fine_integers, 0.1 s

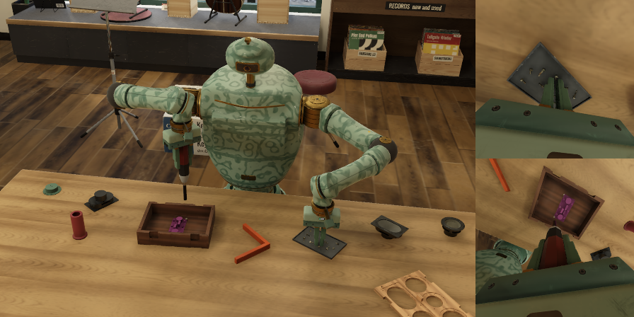R 515 -164 233, 1 0 -100, 67 -74 1, 31. L 565 287 18, 0 1 -100, 4 -100 -1, 6. Base. Camera 1918 236 1089, -86 -14 -50, -16 99 1
51470,-16380,23328,29290,11230,112,3142,56516,28687,1781,-31336,-637,37,600,0,0,0

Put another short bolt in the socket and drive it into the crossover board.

51446,-16388,23447,29277,11226,153,2144,56351,28651,1313,-31337,-631,12,800,0,19,-3
